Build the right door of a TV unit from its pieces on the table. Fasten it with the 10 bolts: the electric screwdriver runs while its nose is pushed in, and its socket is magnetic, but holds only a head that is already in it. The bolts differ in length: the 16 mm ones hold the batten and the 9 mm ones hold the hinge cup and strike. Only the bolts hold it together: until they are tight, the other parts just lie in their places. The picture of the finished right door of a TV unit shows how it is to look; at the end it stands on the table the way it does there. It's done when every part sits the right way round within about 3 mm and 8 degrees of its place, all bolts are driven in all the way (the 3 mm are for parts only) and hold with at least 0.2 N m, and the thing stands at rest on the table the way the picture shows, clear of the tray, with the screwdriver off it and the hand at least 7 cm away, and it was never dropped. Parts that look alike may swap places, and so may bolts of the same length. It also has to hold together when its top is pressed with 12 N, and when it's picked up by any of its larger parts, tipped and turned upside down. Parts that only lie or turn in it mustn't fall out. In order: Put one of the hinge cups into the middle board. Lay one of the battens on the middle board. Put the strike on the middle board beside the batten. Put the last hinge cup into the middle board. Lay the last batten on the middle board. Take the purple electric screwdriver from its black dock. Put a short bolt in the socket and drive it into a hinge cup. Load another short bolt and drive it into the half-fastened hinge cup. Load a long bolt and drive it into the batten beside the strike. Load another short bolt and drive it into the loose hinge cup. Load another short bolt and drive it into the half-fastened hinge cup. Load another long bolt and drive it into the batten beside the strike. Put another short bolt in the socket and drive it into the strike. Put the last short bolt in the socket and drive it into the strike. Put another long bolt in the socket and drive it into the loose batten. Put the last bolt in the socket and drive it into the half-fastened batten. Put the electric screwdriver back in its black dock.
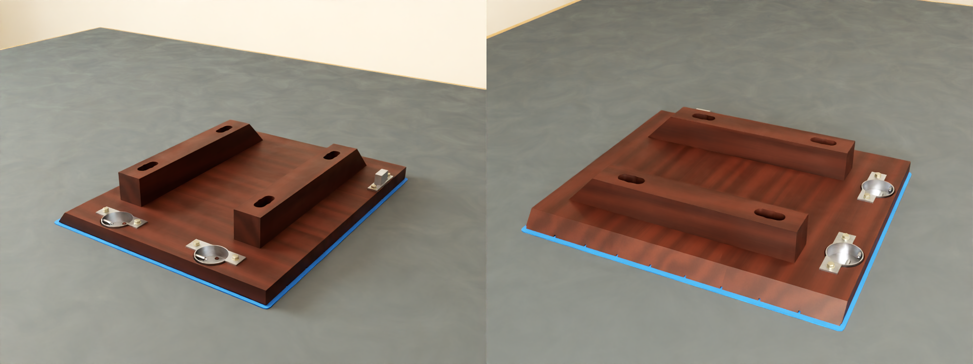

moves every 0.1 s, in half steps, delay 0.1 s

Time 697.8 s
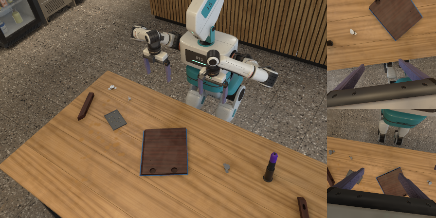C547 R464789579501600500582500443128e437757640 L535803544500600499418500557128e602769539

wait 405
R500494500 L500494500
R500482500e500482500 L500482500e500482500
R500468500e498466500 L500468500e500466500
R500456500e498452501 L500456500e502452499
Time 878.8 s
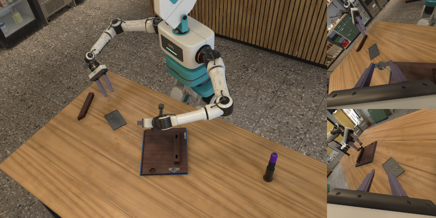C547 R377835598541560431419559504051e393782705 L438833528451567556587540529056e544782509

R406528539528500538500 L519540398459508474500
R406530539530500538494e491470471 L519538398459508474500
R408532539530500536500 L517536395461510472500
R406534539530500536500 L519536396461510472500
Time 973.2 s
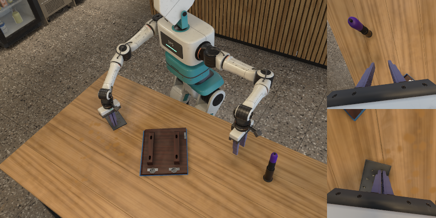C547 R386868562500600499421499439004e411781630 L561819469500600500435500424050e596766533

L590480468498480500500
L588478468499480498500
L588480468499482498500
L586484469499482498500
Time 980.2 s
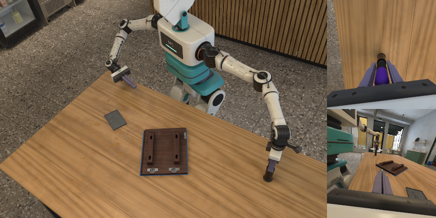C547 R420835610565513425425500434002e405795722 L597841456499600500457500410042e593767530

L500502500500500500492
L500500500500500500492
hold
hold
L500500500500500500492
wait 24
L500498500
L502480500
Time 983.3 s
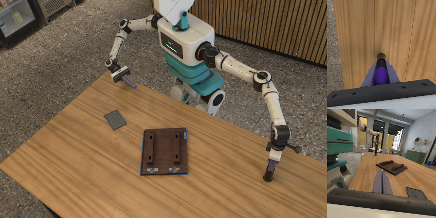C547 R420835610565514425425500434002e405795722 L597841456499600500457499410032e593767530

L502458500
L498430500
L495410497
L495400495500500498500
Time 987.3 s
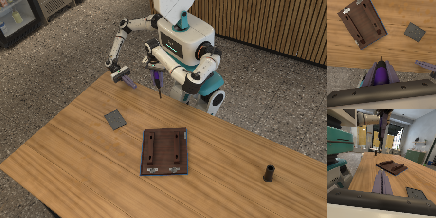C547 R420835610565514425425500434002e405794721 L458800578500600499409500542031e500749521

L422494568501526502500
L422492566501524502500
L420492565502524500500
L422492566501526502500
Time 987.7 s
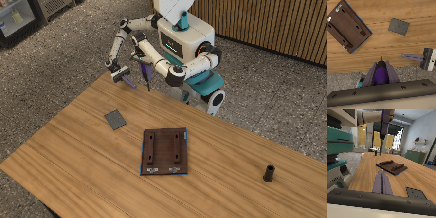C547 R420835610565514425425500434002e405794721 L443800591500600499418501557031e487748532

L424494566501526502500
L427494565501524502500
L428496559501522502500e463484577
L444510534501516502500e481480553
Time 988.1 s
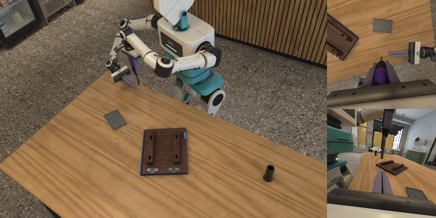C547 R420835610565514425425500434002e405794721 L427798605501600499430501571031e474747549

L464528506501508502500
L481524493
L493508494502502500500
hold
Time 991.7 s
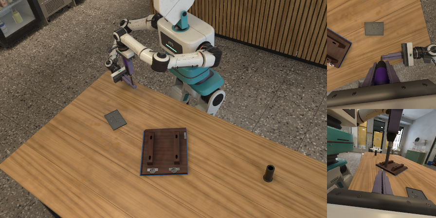C547 R420835610565513425425500434002e405794721 L418803609500600500436500577031e471746556

L513512507
L511512507
L507510504
L503508503
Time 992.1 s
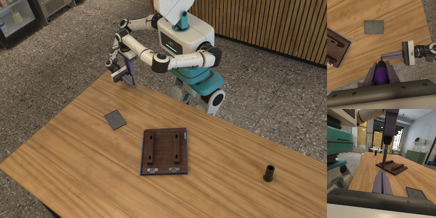C547 R420835610565513425425500434002e405794721 L420806611500600500436500577031e471747555

R500498500 L502508500
L502508500
L500510500
L500512500
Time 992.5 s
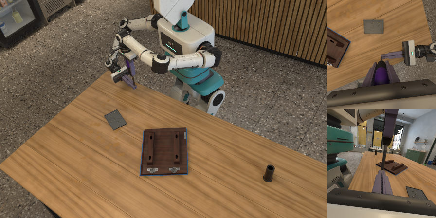C547 R420836611565514426425500434002e405794722 L421807611500600500436500577031e471748555

L500512500
L502510500
hold
hold
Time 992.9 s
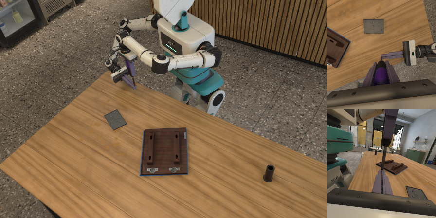C547 R420836611565514425425500434002e405794722 L421808611500600500436500577031e470749555

hold
hold
hold
L500498502
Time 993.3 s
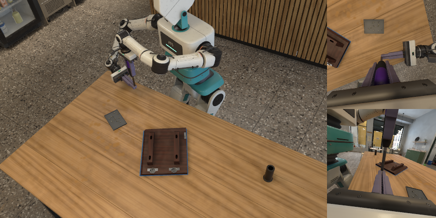C547 R420836611565514425425500434002e405794722 L421808611500600500436500577031e470749555

L500494502
L500498502502500500500
hold
hold
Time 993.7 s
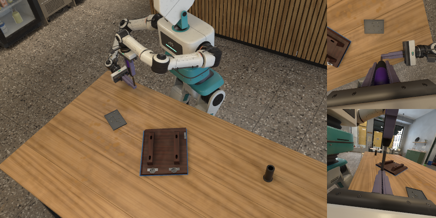C547 R420835611565514425425500434002e405794722 L421807611501600500436500577031e470748555

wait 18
L500500500
hold
hold
hold
hold
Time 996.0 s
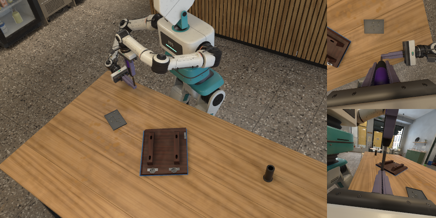C547 R420836611565514425425500434002e405794722 L421807611501600500436500577031e471748555

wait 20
R500500500498500500515
hold
hold
hold
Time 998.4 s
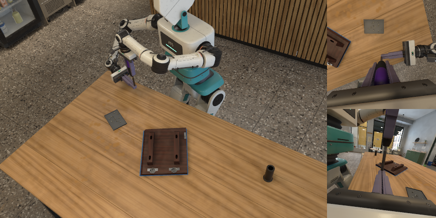C547 R420836611565513425425500434002e405794721 L421807611500600500436500577031e471748555

hold
hold
R500500502 L500496500
R488498516 L500478502
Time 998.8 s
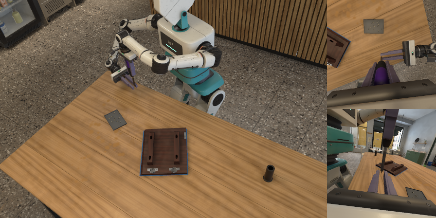C547 R420835611565513425425500434017e405794721 L421807611500600501436500577031e471748555

R474494529501500502500 L500458498
R465498518499496520500 L511466470
R463508493496492540500 L528488435
R471516468496488550500 L537506414
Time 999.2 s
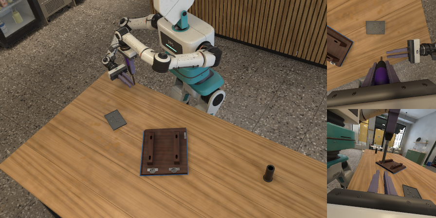C547 R414835614565519426426491433017e405792723 L422801607500600500436500577031e472746554

R478520456497484557500e477490466 L540514411e547506423
R483520453496482559500 L540516413
R485520451497480557500 L542514411
R484520449499478555500 L543514406
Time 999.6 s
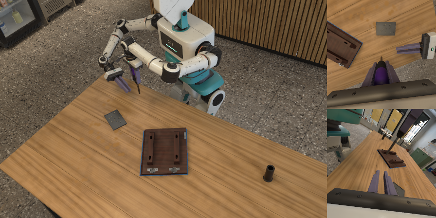C547 R409840603559547434450458425017e399791713 L433805585500600501436499577031e486749532

R481520450499474555497 L544514402
R481520452501470554507 L544516404
R481520452502468552500 L541516407
R481518452504466550500 L540514405
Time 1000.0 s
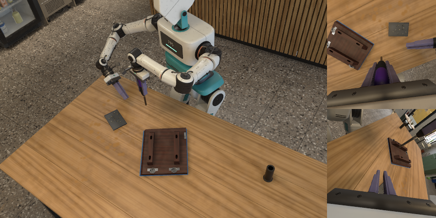C547 R406844593551566445483445418014e395789703 L441808566500600501436499577031e498752522

R482520456505464548500e481476423 L542512405e575512461
R481518458505462547500 L543512406
R480518462508460545496 L541514407498500500500
R478520462512458542500 L540518405
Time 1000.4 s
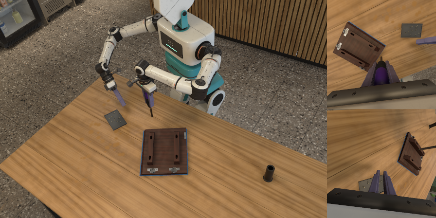C547 R402848583537584460527449418014e391785685 L451812545500600501436499577031e515756513

R477518457513456540500 L538518404
R480516456513456538500 L540516405
R480516456516454535500 L541514407
R480514454519452533500 L541516407e557506495
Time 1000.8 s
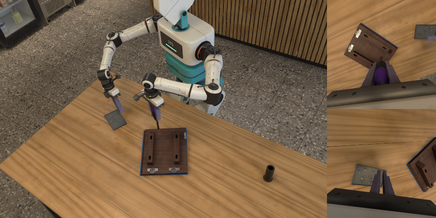C547 R397852574521596479566471431009e393781665 L460816524500600501436500577031e530760509

R480516454519454531500 L539516407
R481526460519460525500 L541514407
R483536469516466518500 L541514409
R489542485509480513500 L541516409
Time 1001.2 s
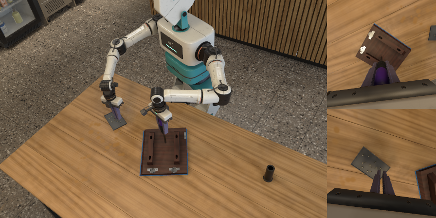C547 R393857565505600497589495455009e402779641 L469820503500600501436500577031e541763508

R492540498 L541514407
R495526503500500502500 L541512407
R500510500 L539514409
L532526426e508502500
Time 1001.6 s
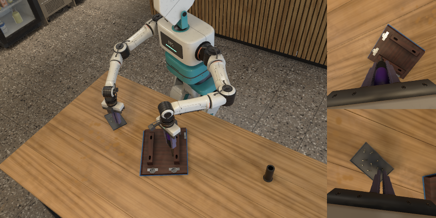C547 R392864564501600501592500460009e407782635 L479823483501600501436500577031e547765509

L522538450
L511544478
L503542497
L500524502
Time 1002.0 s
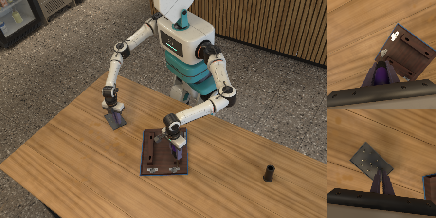C547 R392864564500600500592500460009e408781635 L483832473501600501436500577031e548766509

hold
L500498502
hold
hold
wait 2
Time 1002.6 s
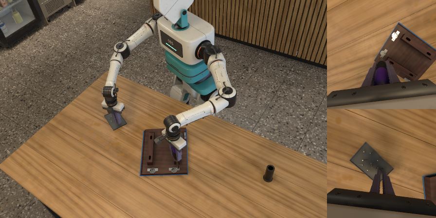C547 R392864564500600500592500460009e408781635 L483834474501600500436500577031e548768509

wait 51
R500504500
R502512500500496500500 L500500502
R504518499500494500500 L499502504
R502516500 L500504502
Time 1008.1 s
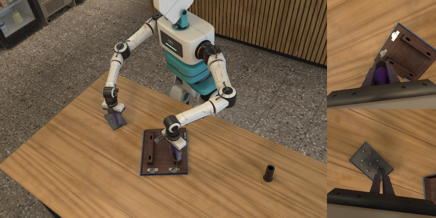C547 R392866563501600500593500462009e409782634 L483835474501600500436500577031e548768509

R500512500
R500506500 L500500502
L500498502
hold
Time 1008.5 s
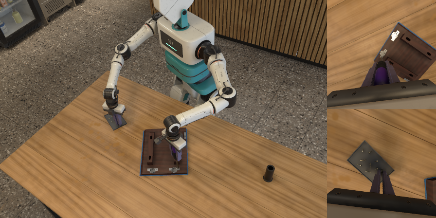C547 R392868563500600500593500462009e409783634 L483835474501600500436500577031e548768509

R500500500500500500503
R500500500500500500503
R501500502500500500503
R502498507500500500503 L500500500
R502500507500500500496 L500502500
R499502504 L500502500
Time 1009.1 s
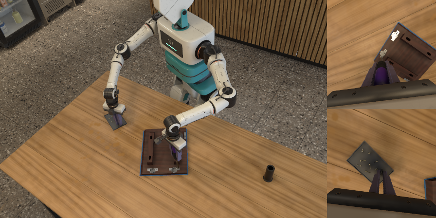C547 R393868564500600500593500463012e408783635 L483836474501600500436500577031e548768509

L500502500
R500502502 L502502500
L502502500
L500504502
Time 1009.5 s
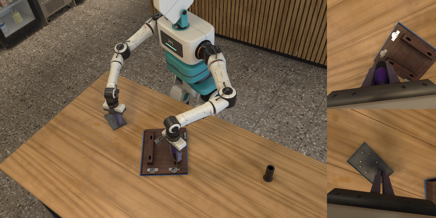C547 R393868564500600500593500462007e408783635 L483836474500600500436500577031e548768509

R500502502500500500497
hold
hold
hold
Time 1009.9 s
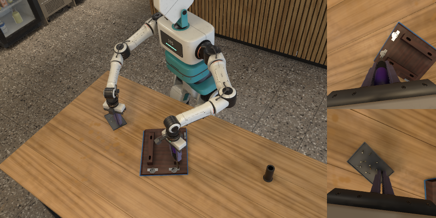C547 R393868565500600500593500462006e408783636 L483836474501600500436500577031e548768509

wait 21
R500502500500500500504
hold
hold
R500494500 L501502502
R500486498 L503500503
R497480495500502500500 L504498501
R496480493500506500500 L502498500
